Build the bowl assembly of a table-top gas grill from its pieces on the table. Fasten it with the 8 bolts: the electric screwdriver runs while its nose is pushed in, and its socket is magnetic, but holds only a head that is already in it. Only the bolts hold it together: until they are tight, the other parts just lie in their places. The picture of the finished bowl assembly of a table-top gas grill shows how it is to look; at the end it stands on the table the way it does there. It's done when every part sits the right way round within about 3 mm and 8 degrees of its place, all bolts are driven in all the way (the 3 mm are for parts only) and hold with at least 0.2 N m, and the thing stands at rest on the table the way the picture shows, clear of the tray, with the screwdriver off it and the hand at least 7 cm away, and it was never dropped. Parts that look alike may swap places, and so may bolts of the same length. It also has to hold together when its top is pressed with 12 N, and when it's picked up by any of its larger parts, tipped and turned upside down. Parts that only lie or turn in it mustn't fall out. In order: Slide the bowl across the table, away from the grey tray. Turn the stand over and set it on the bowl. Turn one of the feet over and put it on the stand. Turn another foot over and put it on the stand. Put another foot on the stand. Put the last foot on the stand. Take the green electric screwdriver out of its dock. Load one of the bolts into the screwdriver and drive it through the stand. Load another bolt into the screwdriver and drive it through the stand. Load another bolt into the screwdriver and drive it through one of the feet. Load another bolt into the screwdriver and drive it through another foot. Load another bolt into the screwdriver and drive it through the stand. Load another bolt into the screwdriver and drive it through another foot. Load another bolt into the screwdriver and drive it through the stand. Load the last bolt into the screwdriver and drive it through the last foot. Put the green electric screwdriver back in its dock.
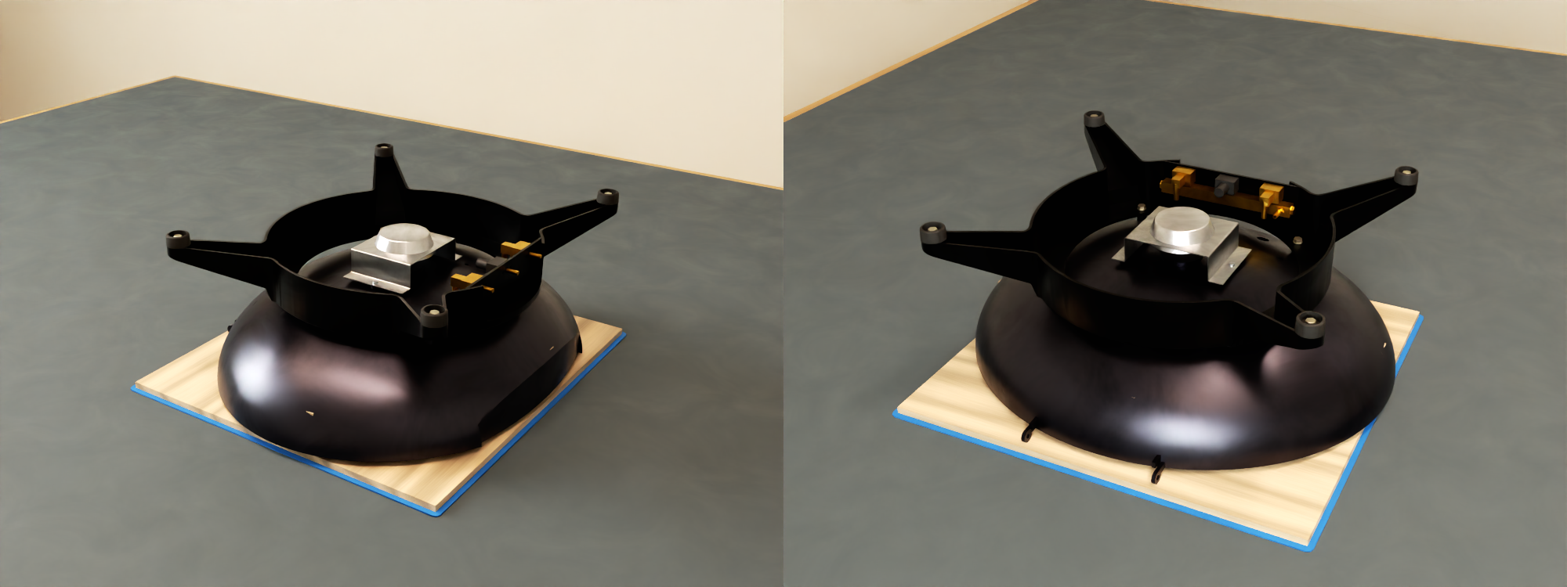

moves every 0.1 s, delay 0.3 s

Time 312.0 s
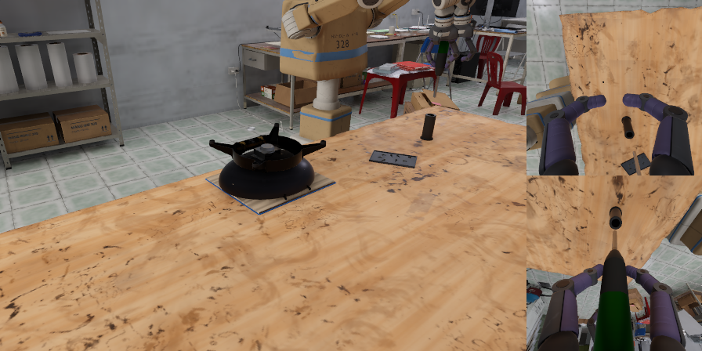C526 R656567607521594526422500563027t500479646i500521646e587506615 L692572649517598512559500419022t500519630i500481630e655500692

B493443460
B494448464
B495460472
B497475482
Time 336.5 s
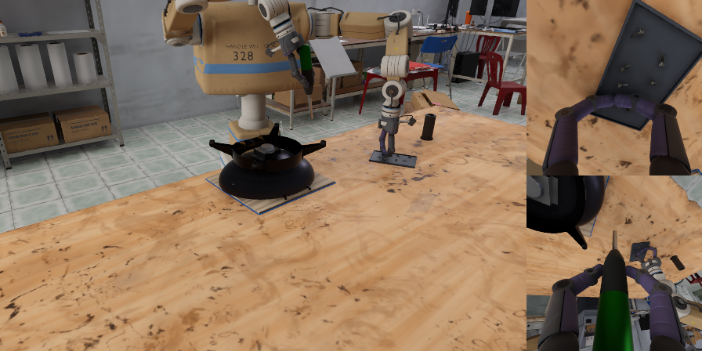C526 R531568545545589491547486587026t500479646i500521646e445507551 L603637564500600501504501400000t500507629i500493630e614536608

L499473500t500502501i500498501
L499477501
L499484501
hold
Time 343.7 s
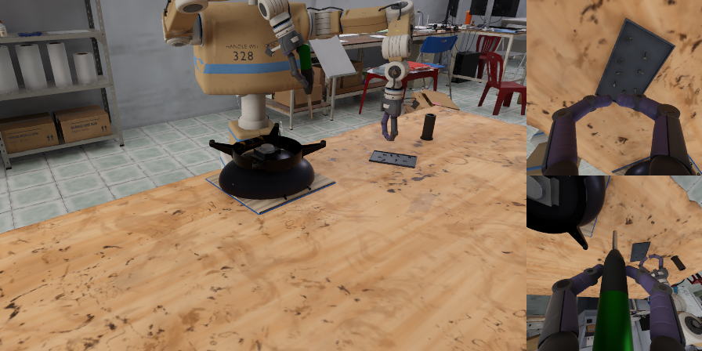C526 R530567545544589489548487587026t500479646i500521646e445507551 L603623564500600501504501400005t500511630i500490631e615528611

R494484502496504508500e514477524 L499502501
R495487502497503506500 L499505501
R496491502498502504500e508489514 L499506501
R497495501 L498506501
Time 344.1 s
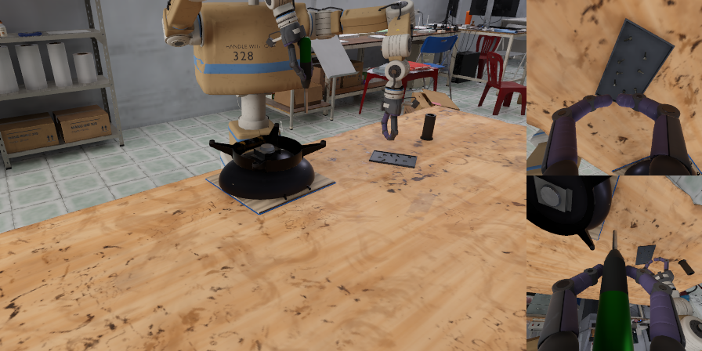C526 R529562545534593484553495585026t500479646i500521646e450499558 L603622564500600501504501400005t500511630i500490631e615527611

L498504501
hold
L499499502
hold
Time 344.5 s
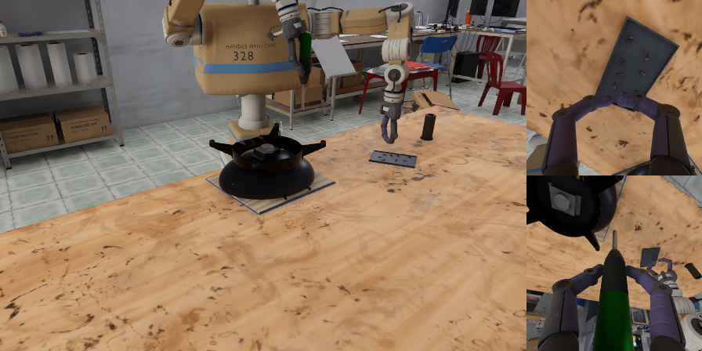C526 R528560545529594481555500583026t500479646i500521646e453493564 L603625564500600501504501400005t500511630i500490631e615529610

hold
hold
hold
hold
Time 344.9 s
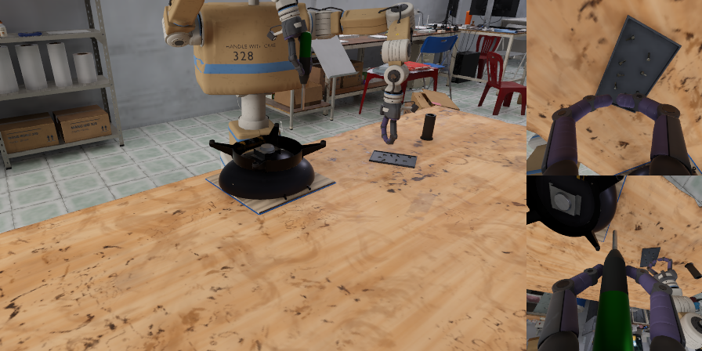C526 R528560545529594481555500583026t500479646i500521646e453493564 L603626565500600501504501400005t500511630i500490631e615530610

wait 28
L499500501
L499505501499501499500
L499511500499502499500
L499516500500504500500
R498498501 L499518499500504500500
L499517500499504500500
L500514500
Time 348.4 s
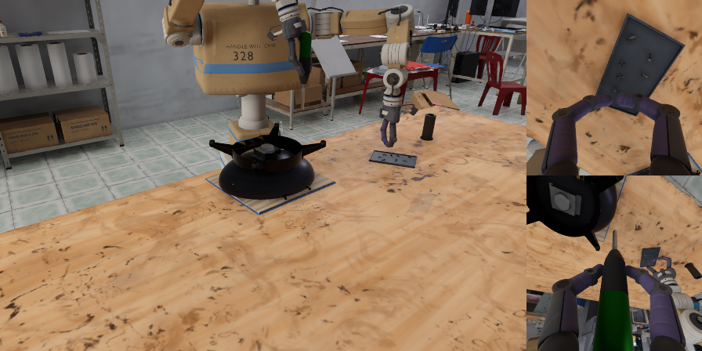C526 R528560545529594481555500583026t500479646i500521646e453493564 L603629564501600500502500400005t500511630i500490631e615531610

L500508501
L499505501
L498502501
L498501500
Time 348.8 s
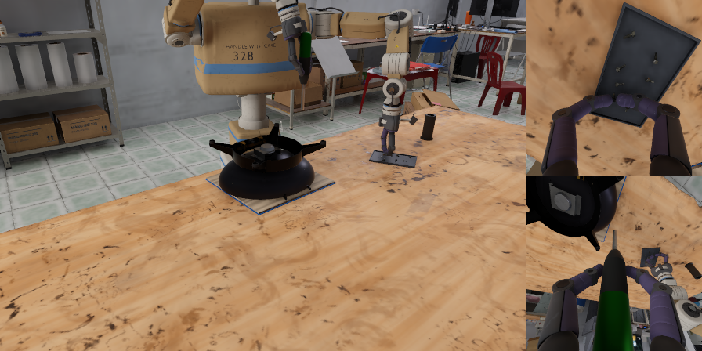C526 R528560545529594481555500583026t500479646i500521646e453493564 L604637564500600500498500400005t500511630i500490631e614535608

hold
hold
L499500501
Li500499501
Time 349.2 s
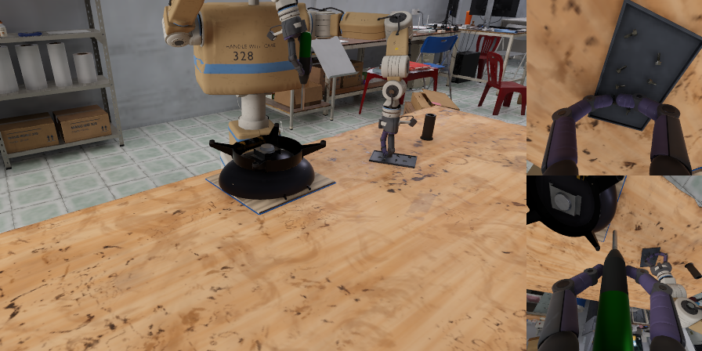C526 R528560545529594481555500583026t500479646i500521646e453493564 L603638564500600500498500400004t500511630i500490630e614537608

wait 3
Lt500501500
Li500498501
hold
hold
Lt500500501
Li500498502
hold
hold
L499498502
L499497502
L499497502
L499498502i500499501
L499500501
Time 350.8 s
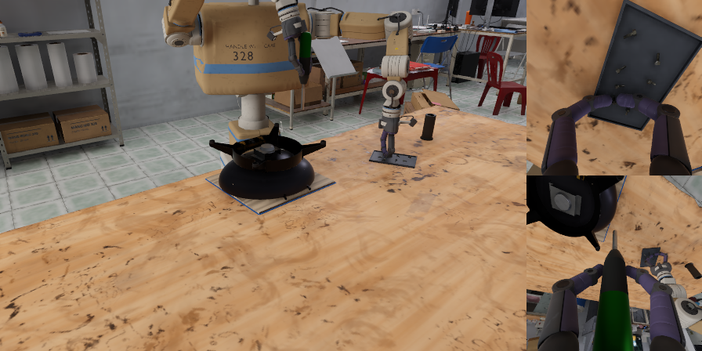C526 R528560545529594481555500583026t500479646i500521646e453493564 L603638564500600500498500400005t500511630i500489631e614537608

L499501501t500500499
hold
hold
hold
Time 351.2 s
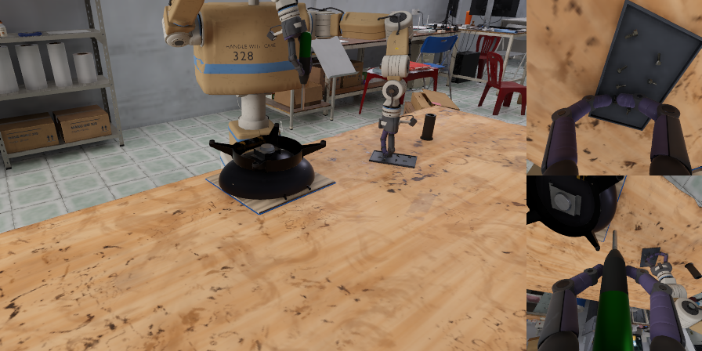C526 R528560545529594481555500583026t500479646i500521646e453493564 L604638564500600500498500400006t500511631i500489631e614536608

hold
Li500499500
hold
Li500500501
Li500500501
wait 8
Li500500502
hold
L500498501
L500497501
hold
L500498500i500499500
L499500501
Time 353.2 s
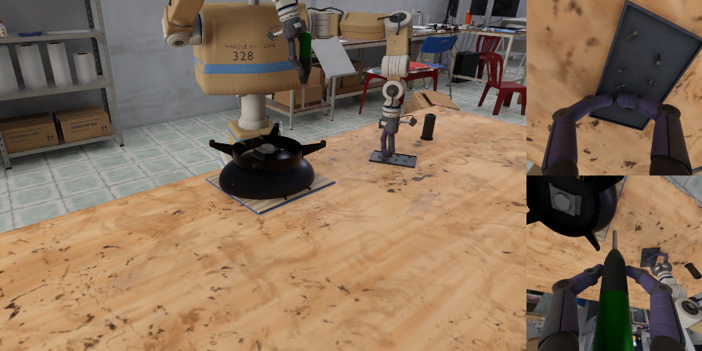C526 R528560545529594481555500583026t500479646i500521646e453493564 L604638564500600500498500400005t500511630i500490631e614536608

L499501501
Li500499500
hold
hold
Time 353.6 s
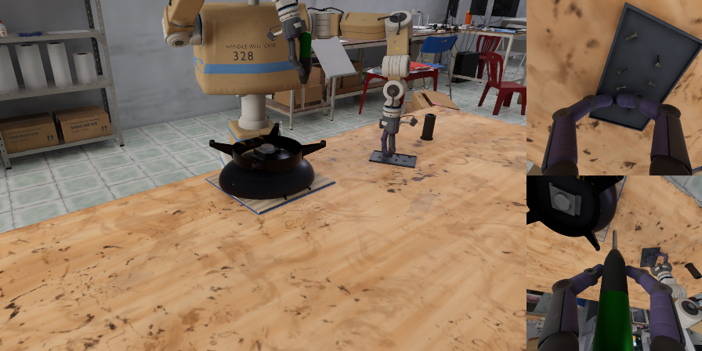C526 R528560545529594481555500583026t500479646i500521646e453493564 L604638564500600499498499400005t500511630i500490631e614536608

hold
hold
hold
hold
Li500498501
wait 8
L498498501i500498502
L498497501
hold
L498499501
L498500501
L498501501i500499500
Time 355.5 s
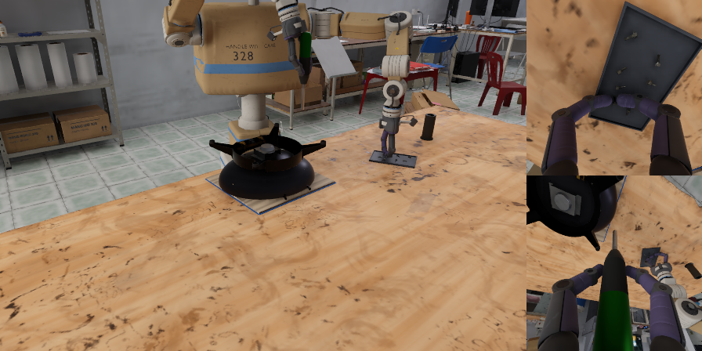C526 R528560545529594481555500583026t500479646i500521646e453493564 L604638564500600500498500400006t500511630i500489631e614536608

L499501501
hold
Li500499501
hold
Li500500501
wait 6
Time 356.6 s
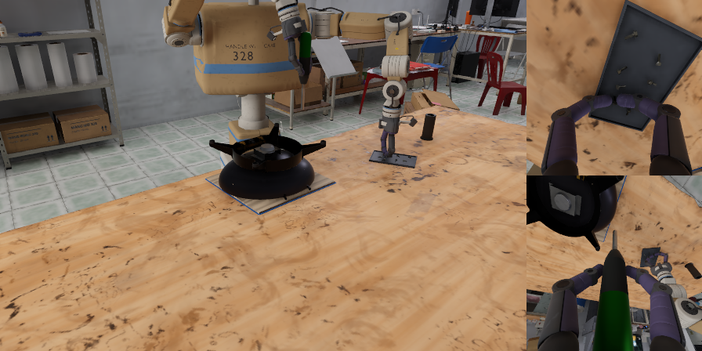C526 R528560545529594481555500583026t500479646i500521646e453493564 L604638564500600500498500400005t500511630i500489630e614537608

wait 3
Lt500497500i500503501
Lt500496500i500505500
Lt500496500
Lt500496500i500504500
Lt500501500i500501500
Lt500499498i500505497
Lt500498498
Li500505497
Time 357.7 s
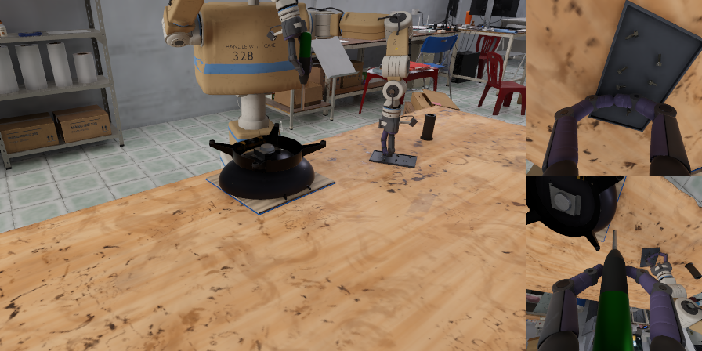C526 R528560545529594481555500583026t500479646i500521646e453493564 L604638564500600500498500400000t500507630i500493630e614537608

Lt500497498i500506497
Lt500496498i500507497
Li500508496
hold
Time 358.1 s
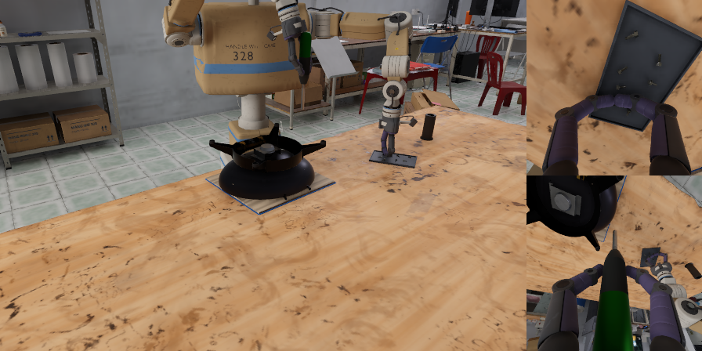C526 R528560545529594481555500583026t500479646i500521646e453493564 L604638564500600500498500400000t500508629i500493630e614537608

L499498500t500495497i500509495
L499496500t500497499i500505498
L498493501t500500499i500499500
L498487501t500502500i500497500
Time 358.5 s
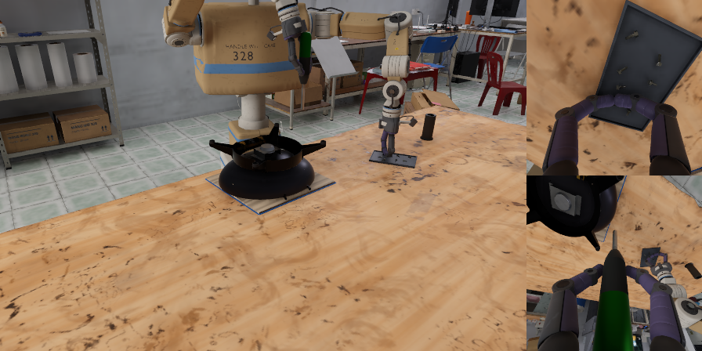C526 R528560545529594481555500583026t500479646i500521646e453493564 L604638564500600500498500400000t500507629i500493630e614537608

L499480501t500503500
L500474501i500497500e499484500
Re502501500 L500472501
L499474500t500501500e498485500
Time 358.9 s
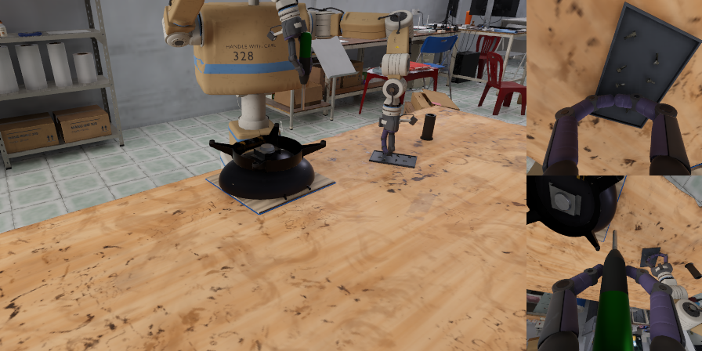C526 R528560545529594481555500583026t500479646i500521646e453493564 L604636564500600499498499400000t500508629i500493630e615535609

Re502505502 L499480502
L499482500
hold
hold
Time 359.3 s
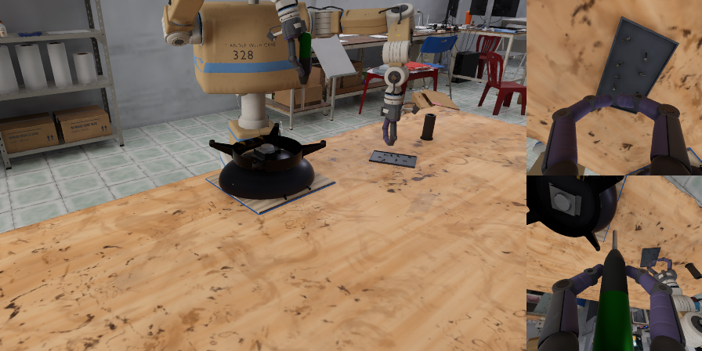C526 R528560545529594481555500583026t500479646i500521646e453493563 L604626564500600499498499400004t500510630i500490630e616530611

hold
hold
hold
hold
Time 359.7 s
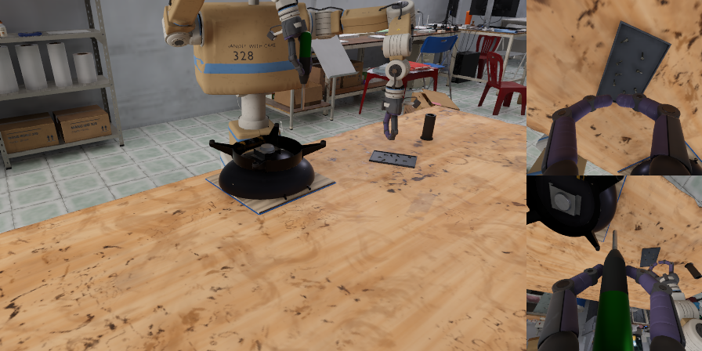C526 R528560545529594481555500583026t500479646i500521646e453493563 L604622564500600499498499400004t500511630i500490630e616528612

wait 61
L499497501
L500499500
R499498502 L500502500
L500505501
L499507502
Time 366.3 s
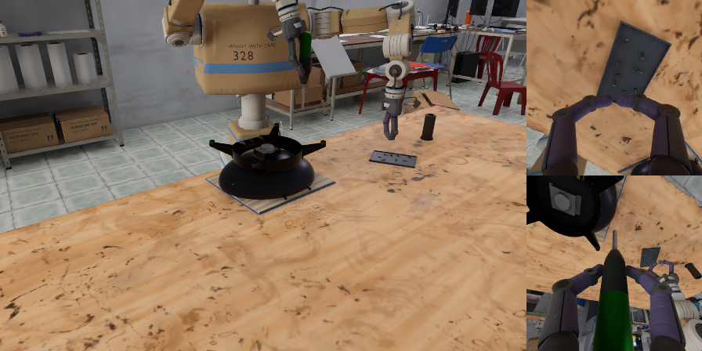C526 R528560545529594481555500583026t500479646i500521646e453493563 L604622564500600499498499400004t500511630i500490630e616528612

L499507502
L499505501
L499503500
hold
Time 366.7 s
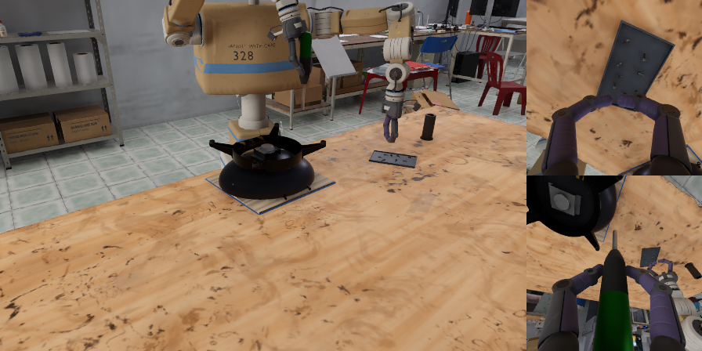C526 R528560545529594481555500583026t500479646i500521646e453493564 L604625564500600500498500400004t500511630i500490630e616529611

L499499501
hold
hold
hold
